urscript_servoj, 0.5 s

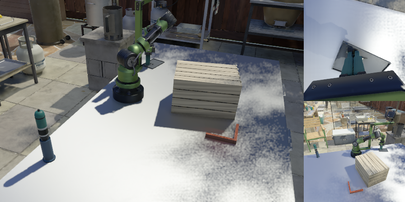R joints -55 57 61 99 -77 71 95, -54 442 16, 0 0 -100, -37 93 0, 6. Camera 542 -1176 745, -28 81 -51, 94 34 3
servoj([-0.9658, 0.9936, 1.0594, 1.7299, -1.3396, 1.2407, 1.6570])
rq_move(239)

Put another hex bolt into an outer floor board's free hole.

servoj([-0.9542, 0.9575, 1.0811, 1.7285, -1.3117, 1.2704, 1.6283])
rq_move(254)
